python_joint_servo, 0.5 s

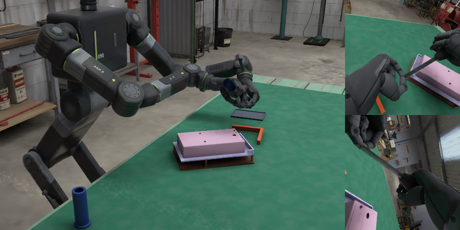R joints 58 -5 -76 77 -21 -75 40, 589 112 190, 68 -36 -64, 71 54 46, 0, tips 16 44 123, 23 52 125, 6 50 124, -10 37 75, -23 36 73. L joints 33 22 6 73 67 -85 7, 544 241 130, -21 -76 -62, -98 16 14, 0, tips 18 -39 106, 19 -51 108, 6 -45 63, -10 -43 56, -22 -42 51. Torso joints 311. Base. Camera 1081 -1256 719, -46 81 -37, 87 49 -1
right.servo_j([1.006, -0.087, -1.325, 1.340, -0.375, -1.312, 0.697])
right.gripper.move(0.000)
right.move_thumb(0.016, 0.044, 0.123)
right.move_index(0.023, 0.052, 0.125)
right.move_middle(0.006, 0.050, 0.124)
right.move_ring(-0.010, 0.037, 0.075)
right.move_little(-0.023, 0.036, 0.073)
left.servo_j([0.575, 0.384, 0.097, 1.280, 1.167, -1.480, 0.116])
left.gripper.move(0.000)
left.move_thumb(0.018, -0.039, 0.106)
left.move_index(0.019, -0.051, 0.108)
left.move_middle(0.006, -0.045, 0.063)
left.move_ring(-0.010, -0.043, 0.056)
left.move_little(-0.022, -0.042, 0.051)
torso.move(0.311)
base.move(0.000, 0.000, 0.000)

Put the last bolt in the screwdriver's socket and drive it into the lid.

right.servo_j([1.006, -0.097, -1.331, 1.331, -0.377, -1.320, 0.693])
right.move_thumb(0.016, 0.049, 0.120)
right.move_index(0.022, 0.046, 0.124)
right.move_middle(0.006, 0.048, 0.123)
right.move_ring(-0.010, 0.040, 0.065)
right.move_little(-0.021, 0.039, 0.059)
left.servo_j([0.578, 0.379, 0.092, 1.293, 1.166, -1.480, 0.128])
left.move_thumb(0.022, -0.053, 0.097)
left.move_index(0.022, -0.038, 0.099)
left.move_middle(0.006, -0.045, 0.064)
left.move_ring(-0.011, -0.042, 0.057)
left.move_little(-0.021, -0.042, 0.051)
